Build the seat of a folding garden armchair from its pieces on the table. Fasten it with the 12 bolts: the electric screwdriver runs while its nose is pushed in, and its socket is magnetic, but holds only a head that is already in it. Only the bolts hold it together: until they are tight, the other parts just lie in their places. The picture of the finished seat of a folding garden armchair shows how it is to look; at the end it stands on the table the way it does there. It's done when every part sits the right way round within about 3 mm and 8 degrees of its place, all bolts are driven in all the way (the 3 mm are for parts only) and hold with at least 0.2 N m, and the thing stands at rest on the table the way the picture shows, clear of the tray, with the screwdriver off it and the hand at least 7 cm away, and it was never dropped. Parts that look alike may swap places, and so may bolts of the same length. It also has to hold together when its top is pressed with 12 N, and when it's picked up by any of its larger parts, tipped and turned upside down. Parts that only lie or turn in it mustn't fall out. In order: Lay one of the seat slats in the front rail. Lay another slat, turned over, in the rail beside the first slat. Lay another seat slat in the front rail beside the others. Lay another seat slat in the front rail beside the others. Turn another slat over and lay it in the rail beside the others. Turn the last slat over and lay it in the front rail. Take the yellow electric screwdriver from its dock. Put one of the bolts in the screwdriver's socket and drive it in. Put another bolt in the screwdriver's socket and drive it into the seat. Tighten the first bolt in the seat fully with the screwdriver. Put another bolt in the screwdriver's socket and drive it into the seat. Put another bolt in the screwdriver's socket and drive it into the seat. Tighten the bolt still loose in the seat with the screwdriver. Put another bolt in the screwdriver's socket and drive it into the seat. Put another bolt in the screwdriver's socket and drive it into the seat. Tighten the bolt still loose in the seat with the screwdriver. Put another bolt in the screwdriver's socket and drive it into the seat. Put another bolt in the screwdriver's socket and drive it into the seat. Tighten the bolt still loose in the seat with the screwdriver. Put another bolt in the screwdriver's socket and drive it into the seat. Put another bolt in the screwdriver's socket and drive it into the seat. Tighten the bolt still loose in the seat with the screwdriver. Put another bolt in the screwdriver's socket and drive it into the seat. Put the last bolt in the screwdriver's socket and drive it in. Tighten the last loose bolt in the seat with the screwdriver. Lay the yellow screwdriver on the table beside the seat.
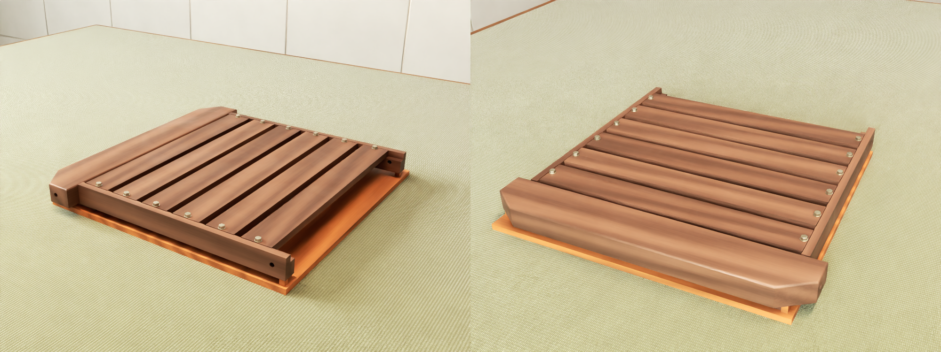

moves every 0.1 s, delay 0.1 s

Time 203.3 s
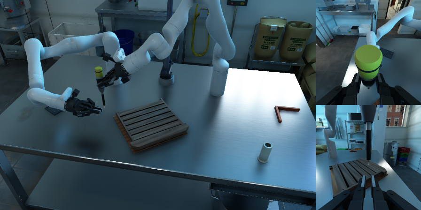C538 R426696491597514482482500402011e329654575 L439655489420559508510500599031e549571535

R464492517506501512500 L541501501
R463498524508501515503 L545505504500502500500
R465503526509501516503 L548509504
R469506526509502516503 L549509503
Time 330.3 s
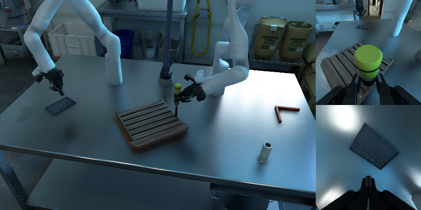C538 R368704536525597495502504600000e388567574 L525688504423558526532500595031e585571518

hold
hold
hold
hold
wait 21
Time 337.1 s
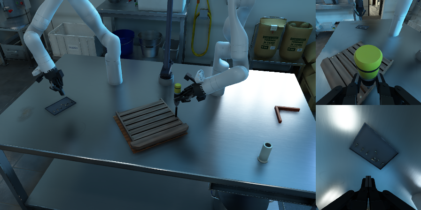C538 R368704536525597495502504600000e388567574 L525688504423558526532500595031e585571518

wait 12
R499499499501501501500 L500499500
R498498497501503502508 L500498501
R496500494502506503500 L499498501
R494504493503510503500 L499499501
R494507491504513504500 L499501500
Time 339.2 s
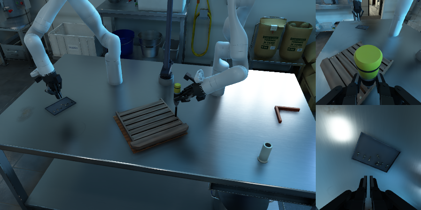C538 R363707531515599497529498596006e392568565 L524688505423558526533500595031e585571518

R492509494503516506500
R495512495503516506500 L501502498
R495513497502515506500 L501502498500500500500
R498514498502513506500 L501502497
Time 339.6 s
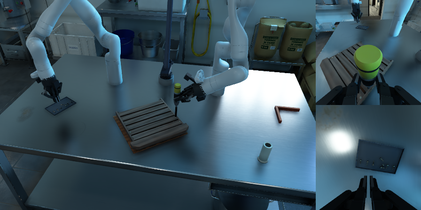C538 R360712528506600499551498586006e396570559 L524688504423558527533500595031e585571518

R499513499501511505500 L501501498
R500514499500507503500 L501501498
R499514501
R500512501 L501501499
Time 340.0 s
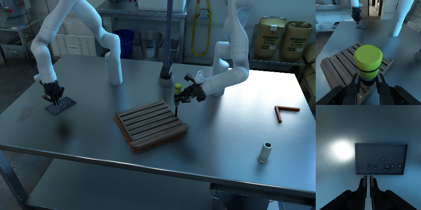C538 R360717528500600500562500578006e397573554 L525688504423557527533499594031e585571517

R500507500 L501501500
R500503499 L500501501
R500502500 L500502501
L500504501
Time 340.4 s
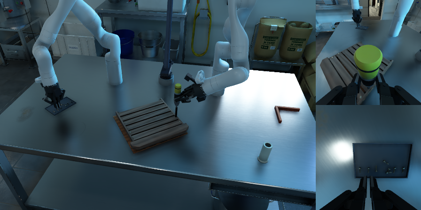C538 R360720528500600500562500579006e396574553 L525688504423557527533500595031e585571517

L501505501
L501505500
hold
hold
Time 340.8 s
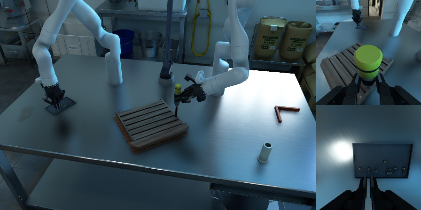C538 R360720528500600500562500579006e396574553 L525688504422557527533500595031e585572517

L500504500
hold
hold
hold
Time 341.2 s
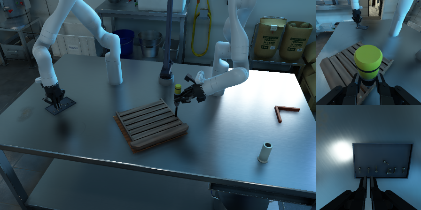C538 R360720528500600500562500579006e396574553 L525689504423557527533500594031e585572517

hold
hold
hold
hold
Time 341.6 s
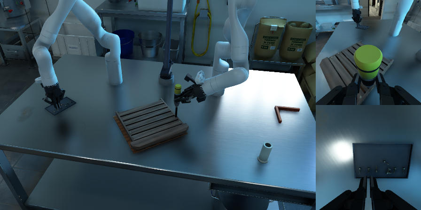C538 R360720528500600500562500579006e396574553 L525689504423557527533500594031e585572517

hold
hold
hold
L500504500
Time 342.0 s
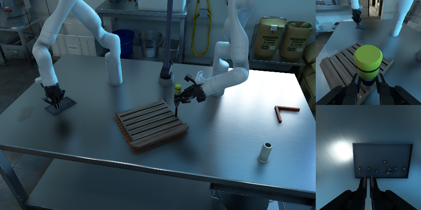C538 R360720528500600500562500579006e396574553 L525689504423557527533500594031e585572517

hold
hold
hold
hold
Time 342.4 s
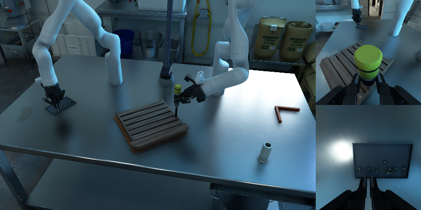C538 R360720528500600500562500579006e396574553 L525689504423557527533500594031e585572516

L500503499
hold
hold
hold
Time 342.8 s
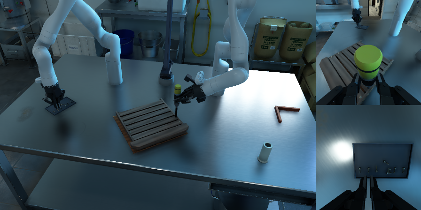C538 R360720528500600500562500579006e396574553 L525689504423557527533500594031e585572516

L500502500
L500501499
L499499499
L499499499
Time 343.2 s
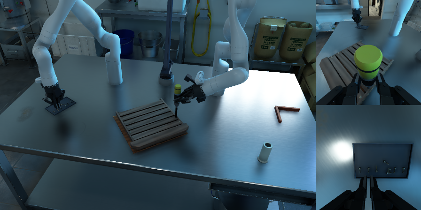C538 R360720528500600500562500579006e396574553 L525689504423557527533499594031e585572517

L500499500
hold
hold
hold
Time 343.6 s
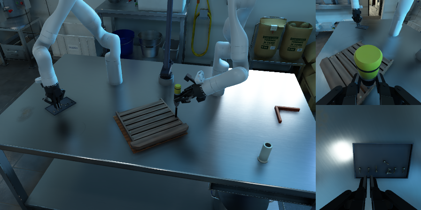C538 R360720528500600500562500579006e396574553 L525688504423558527533500595031e585572517

hold
hold
hold
hold
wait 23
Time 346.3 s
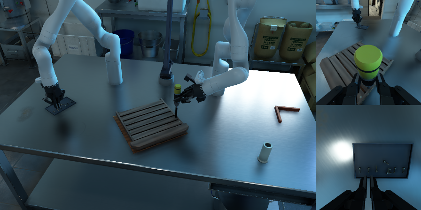C538 R360720528500600500562500579006e396574553 L525688504423558527533499595031e585572517

hold
hold
hold
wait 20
R500501500 L500500500
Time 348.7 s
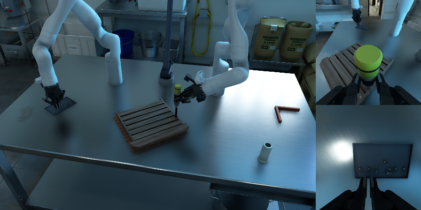C538 R360720528500600500562500579006e396574553 L525688504423558527533499595031e585572517

R499503501 L501502500
R499506502 L502504500
R498507502 L502506500
R499507500 L502506500
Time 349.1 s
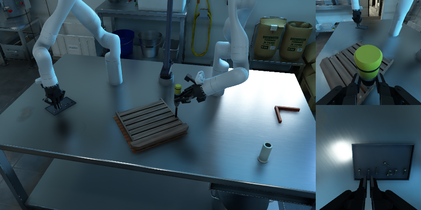C538 R359722529500600500562500579006e394575552 L525689504422557527533500595031e585572516

R498506500 L501506500
R499506500
R499505501
R500504500
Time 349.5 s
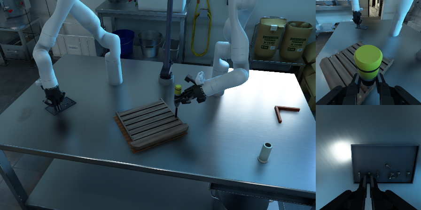C538 R359725529500600500562500579006e393577551 L525690504422557527533500594031e585573515

R500503500
R500503500
R500503500
R500503500
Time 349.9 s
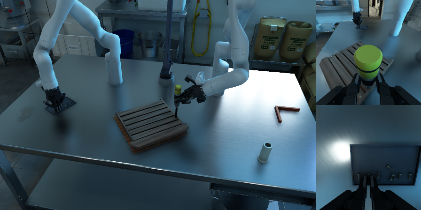C538 R359726529500600500562500579006e392577550 L525690504422557527533500595031e585573515

hold
R501503500
L500505500
R501503500500500500495
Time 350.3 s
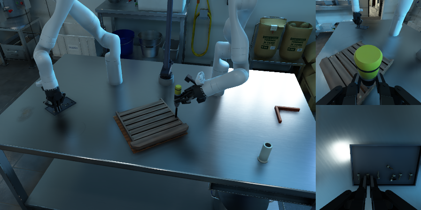C538 R359726529500600500562500579006e392577550 L525690504422557527533500595031e585573515

hold
hold
hold
hold
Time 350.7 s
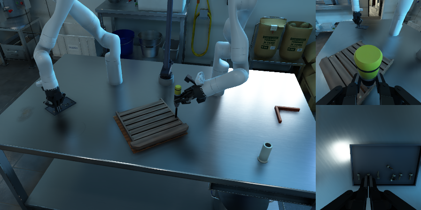C538 R359726529500600499562500579002e392577550 L525690504422557527533500595031e585573515

hold
hold
hold
hold
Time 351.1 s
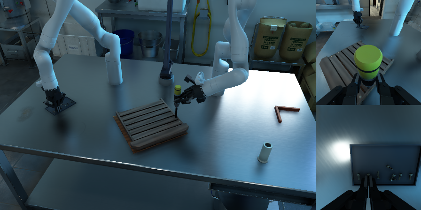C538 R359726529500600499562500579002e392577550 L525690504422557527532500595031e585572516

hold
hold
hold
hold
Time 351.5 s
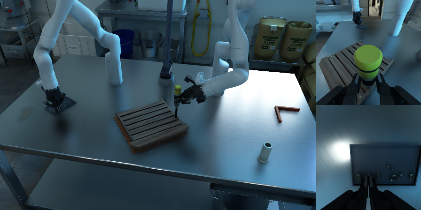C538 R359726529500600499562500579002e392577550 L525690504422557527533500595031e585573515

L500501500
L500499500
L499499500
L499499500
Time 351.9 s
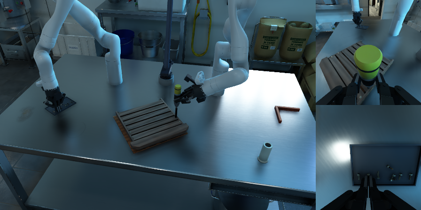C538 R359726529500600499562500579002e392577550 L525689504423557527533500595031e585572516

L499499500
L499498500
L500498500
L501497499
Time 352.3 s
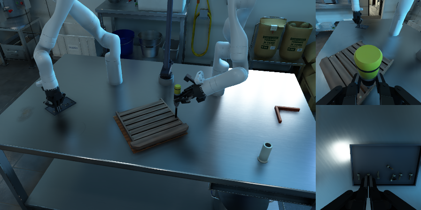C538 R359726529500600499562500579002e392577550 L524689504423558527533500595031e585572517

L500497499
hold
L499499500
L500499501
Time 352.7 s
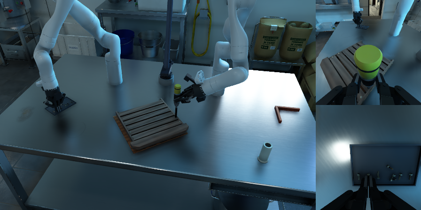C538 R359726529500600499562500579002e392577550 L524688504423558527533500595031e585571517

hold
L501499501
L501498500
L501498499
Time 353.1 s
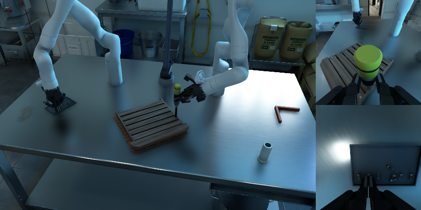C538 R359726529500600499562500579002e392577550 L524688504423558527533500595031e585571518

hold
hold
hold
hold
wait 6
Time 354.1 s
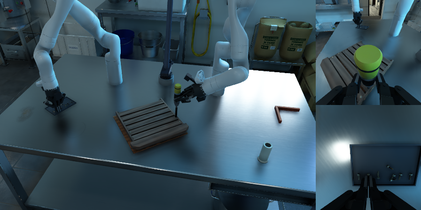C538 R359726529500600499562500579002e392577550 L525688504423558527533500595031e585571518

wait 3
L500499500
R500501500 L500498500
R500500500 L500496500
R501496500 L500494500
R501492499 L499493500
R500488499 L497491499
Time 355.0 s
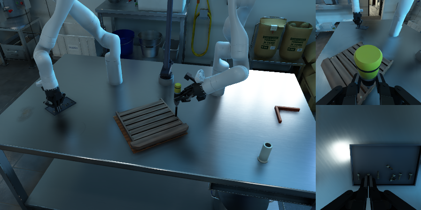C538 R359725529500600500562500579002e393576551 L525686504423558527533500595031e585570519

R499486501 L494489498
R500480502500498499500 L485490493500499500500
R501475500500496498500 L473494487500497500500
R502476498500491496500 L462497481500496500500
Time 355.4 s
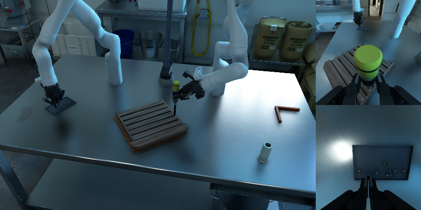C538 R359718529501600499560500580002e396572556 L520683502423558526531500595031e582569522

R503480497499486494500 L457498477500496500500
R504484497498483493500 L454498475500495500500
R505485496497482493500 L453499475499494500500
R508488495497482493500 L452500477499493500500
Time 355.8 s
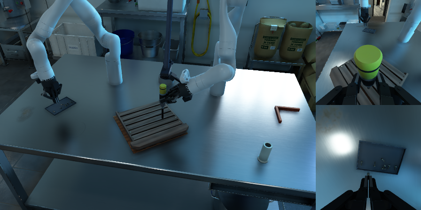C538 R360710528509600498543498590002e394570562 L502682492421558521526499597031e574572519

R509490494496483493500 L453501479499493500500
R510492492496483493500 L454501478500494500500
R511494492496483493500 L453501478500494500500
R513495491495483493500e486503507 L457501479499495500500
